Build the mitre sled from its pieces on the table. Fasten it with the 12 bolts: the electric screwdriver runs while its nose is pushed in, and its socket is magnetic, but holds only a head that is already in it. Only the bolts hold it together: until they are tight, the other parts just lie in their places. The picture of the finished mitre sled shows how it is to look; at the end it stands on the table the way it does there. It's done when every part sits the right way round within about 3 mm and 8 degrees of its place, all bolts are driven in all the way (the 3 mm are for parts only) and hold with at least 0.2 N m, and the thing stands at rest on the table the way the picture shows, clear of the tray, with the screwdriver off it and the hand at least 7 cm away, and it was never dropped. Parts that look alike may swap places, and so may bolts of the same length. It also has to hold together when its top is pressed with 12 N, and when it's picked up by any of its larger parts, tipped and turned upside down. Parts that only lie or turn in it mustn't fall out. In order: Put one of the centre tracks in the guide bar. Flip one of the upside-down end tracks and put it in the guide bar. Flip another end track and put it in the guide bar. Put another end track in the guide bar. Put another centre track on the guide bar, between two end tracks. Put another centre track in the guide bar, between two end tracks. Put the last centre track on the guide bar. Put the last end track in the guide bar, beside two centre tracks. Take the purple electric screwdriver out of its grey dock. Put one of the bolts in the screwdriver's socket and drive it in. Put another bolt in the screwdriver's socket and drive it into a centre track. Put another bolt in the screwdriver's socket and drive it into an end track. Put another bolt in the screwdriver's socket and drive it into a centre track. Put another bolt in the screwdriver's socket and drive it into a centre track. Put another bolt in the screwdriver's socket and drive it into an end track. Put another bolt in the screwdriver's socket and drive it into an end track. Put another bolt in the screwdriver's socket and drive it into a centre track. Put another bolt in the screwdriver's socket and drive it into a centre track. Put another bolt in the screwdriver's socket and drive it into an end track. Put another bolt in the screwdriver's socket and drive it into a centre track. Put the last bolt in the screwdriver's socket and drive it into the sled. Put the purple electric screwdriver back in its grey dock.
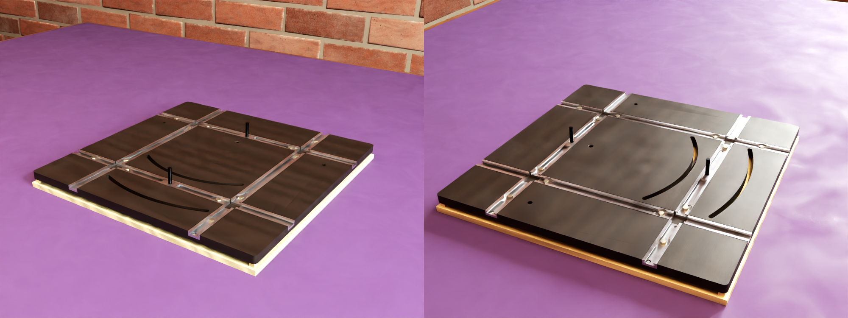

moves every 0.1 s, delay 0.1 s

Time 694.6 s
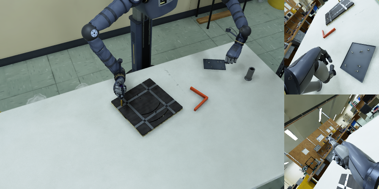C550 R480792499571489430430480432000t565595580i522533564m505530559r489526553l472540572e428738559 L641822590500600500561500579001t518465606i518441608m506457574r490460566l479461559e643759683

R500505500
R500505500
hold
hold
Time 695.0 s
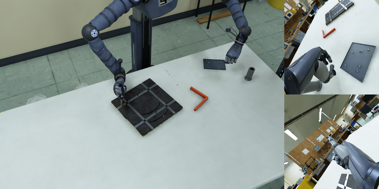C550 R480793499571489430430480432000t565595580i522533564m506530559r489526553l472540572e429738558 L641822590500600500561500579001t518465606i518441608m506457574r490460566l479461559e643759683

hold
R499504500
hold
hold
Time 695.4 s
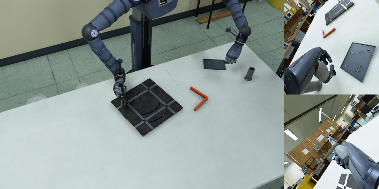C550 R480793499571489430430480432000t565595580i522533564m506530559r489526553l472540572e429738558 L641822590500600500561500579001t518465606i518441608m506457574r490460566l479461559e643759683

hold
hold
hold
hold
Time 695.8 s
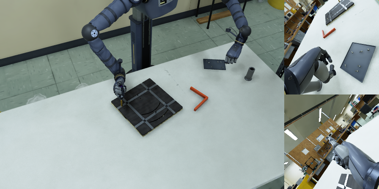C550 R480793499571489430430481432000t565595580i522533564m506530559r489526553l472540572e429738558 L641822590500600500561500579001t518465606i518441608m506457574r490460566l479461559e643759683

hold
hold
hold
hold
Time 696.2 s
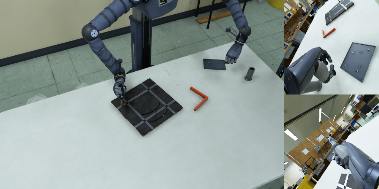C550 R480793499571489430430481432000t565595580i522533564m506530559r489526553l472540572e429738558 L641822590500600500561500579001t518465606i518441608m506457574r490460566l479461559e643759683

hold
hold
R500504500
R500504501
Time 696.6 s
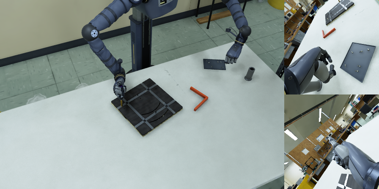C550 R480793499571489430430481432000t565595580i522533564m506530559r489526553l472540572e429738558 L641822590500600500561500579001t518465606i518441608m506457574r490460566l479461559e643759683

R500504501
hold
R500505500
hold
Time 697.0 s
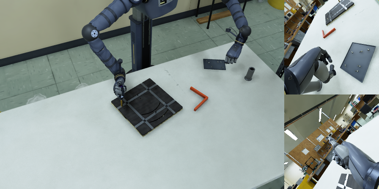C550 R480793499571489431430480431000t565595580i522533564m506530558r489526553l472540571e429739558 L641822590500600500561500579001t518465606i518441608m506457574r490460566l479461559e643759683

hold
R500505500i500501498l500500497
hold
hold
